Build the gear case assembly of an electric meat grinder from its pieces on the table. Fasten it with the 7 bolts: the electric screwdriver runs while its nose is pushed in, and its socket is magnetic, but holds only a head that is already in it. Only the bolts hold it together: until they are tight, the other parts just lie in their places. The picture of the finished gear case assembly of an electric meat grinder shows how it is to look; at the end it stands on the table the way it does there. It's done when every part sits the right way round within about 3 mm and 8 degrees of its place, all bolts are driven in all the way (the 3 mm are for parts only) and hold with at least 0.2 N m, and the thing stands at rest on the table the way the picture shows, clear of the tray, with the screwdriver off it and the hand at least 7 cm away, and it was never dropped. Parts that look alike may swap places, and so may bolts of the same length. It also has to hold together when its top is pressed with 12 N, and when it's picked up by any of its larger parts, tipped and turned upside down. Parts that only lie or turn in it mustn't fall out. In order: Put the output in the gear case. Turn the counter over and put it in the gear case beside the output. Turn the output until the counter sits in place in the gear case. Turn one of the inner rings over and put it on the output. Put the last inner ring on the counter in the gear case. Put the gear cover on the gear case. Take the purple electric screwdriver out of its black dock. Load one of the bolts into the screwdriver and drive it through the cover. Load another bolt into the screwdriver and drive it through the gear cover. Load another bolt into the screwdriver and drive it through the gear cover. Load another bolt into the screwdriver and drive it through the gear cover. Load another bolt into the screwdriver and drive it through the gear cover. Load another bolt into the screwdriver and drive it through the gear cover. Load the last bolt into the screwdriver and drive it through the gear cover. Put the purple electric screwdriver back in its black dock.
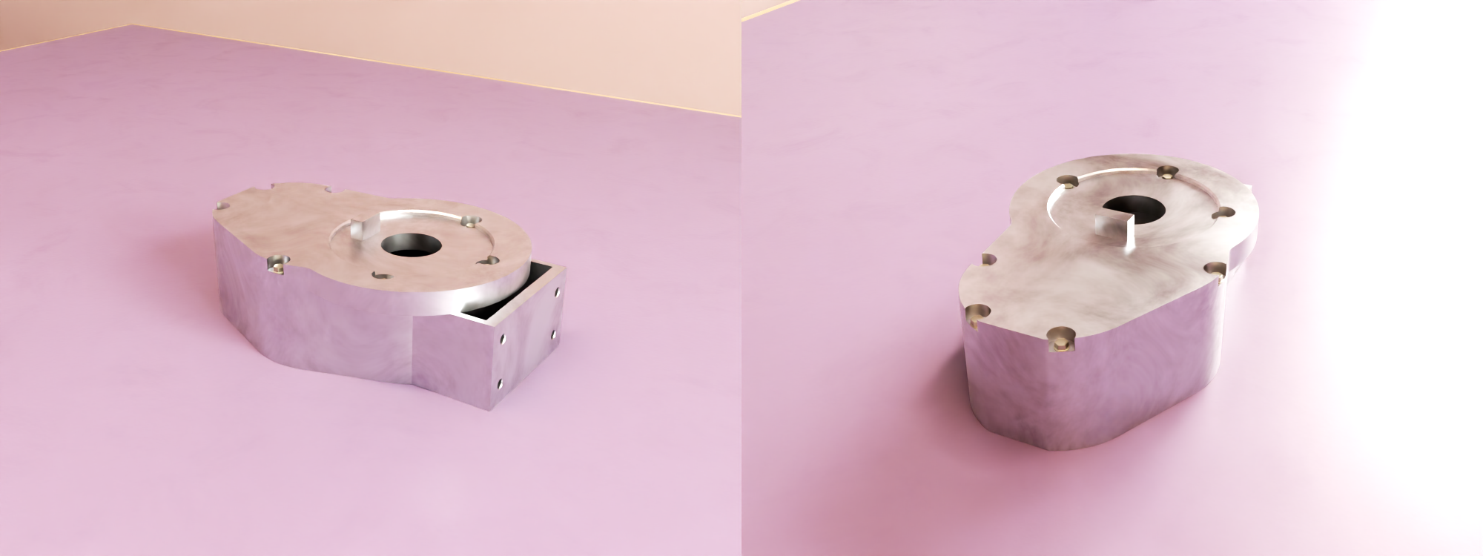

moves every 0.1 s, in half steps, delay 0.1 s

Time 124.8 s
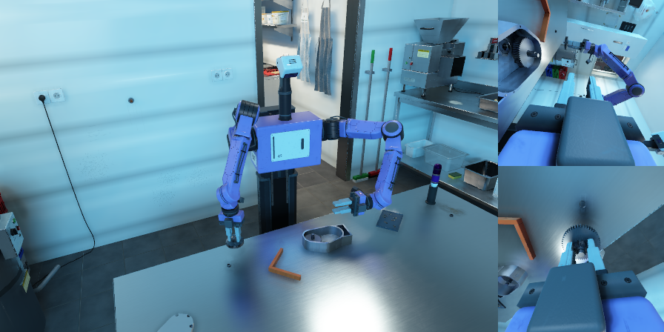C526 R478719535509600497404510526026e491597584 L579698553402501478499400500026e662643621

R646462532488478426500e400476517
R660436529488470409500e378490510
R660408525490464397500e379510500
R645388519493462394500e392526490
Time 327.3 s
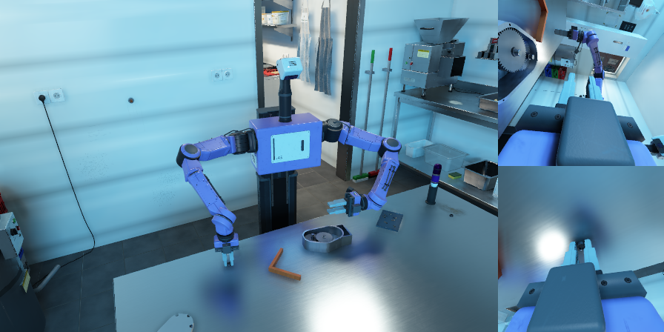C526 R468737520502600500400502492016e428643584 L571698551402500478500400499024e665669631

R550454514503498478500 L456500490
R580456522503498463500 L472500493
R602458529506496451500 L486500497
R617458536507496444500e485516516
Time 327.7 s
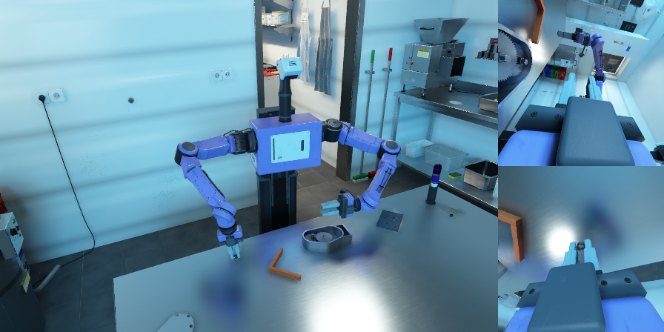C526 R479729523520598502402520491016e425642587 L565698550402500478500400499024e663670628

R623456540509494442500
R626458541508494440500
R625456540508494440500
R624456538510496439500
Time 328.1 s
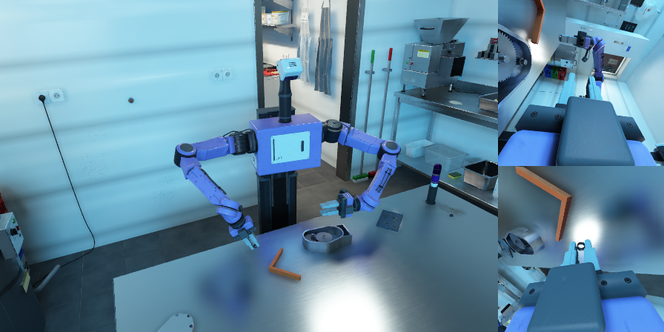C526 R500722530552585507415552490016e424645588 L565698550402500478500400500024e663671628

R622454536510496439500
R622454536510496439500
R622450536510496439500e512538485
R622450536510496439500 Le500498500
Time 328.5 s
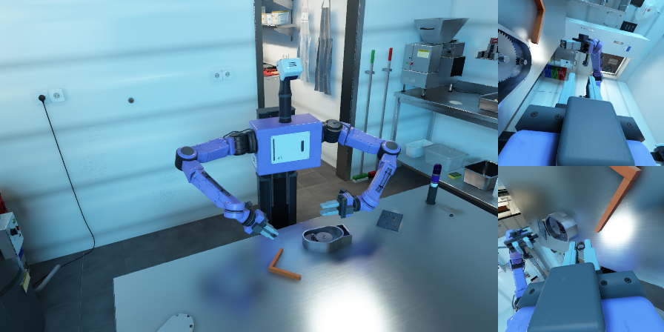C526 R521714536578562513439579491016e425649586 L565698550402500478500400500024e663671628

R621450539512496438500e522550477
R621448539512496438500
R617450540512496438500
R609448537510496441500
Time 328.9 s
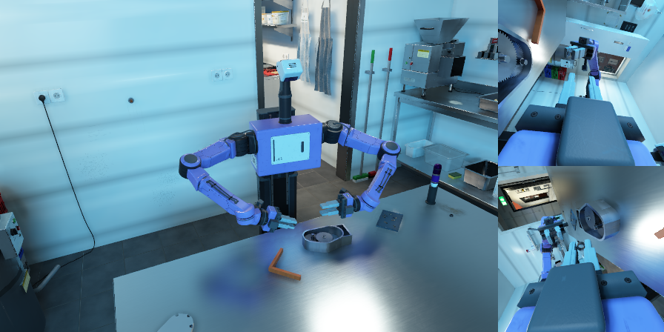C526 R542705542594530518470595495016e430658581 L565698550402500478500400500024e663671628

R600452534511496447500
R578462527510498458500
R556472520508498469500
R532484512504500482500
